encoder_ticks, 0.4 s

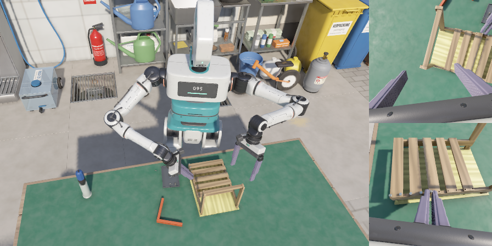R joints 59 40 -88 103 -95 45 -38, 399 -4 71, -1 63 -78, 100 3 0, 6. L joints 92 59 -83 114 -95 83 2, 489 234 280, 29 -12 -95, -77 -62 -16, 116. Torso joints 409. Base. Camera 1306 -53 1395, -71 0 -71, -5 100 4
2714,2499,1052,3215,972,2559,1616,6,3098,2718,1107,3339,964,2988,2073,116,409,0,0,2048

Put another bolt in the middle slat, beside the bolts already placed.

2714,2497,1051,3215,968,2558,1620,0,3098,2718,1107,3339,964,2988,2073,116,409,0,0,2048
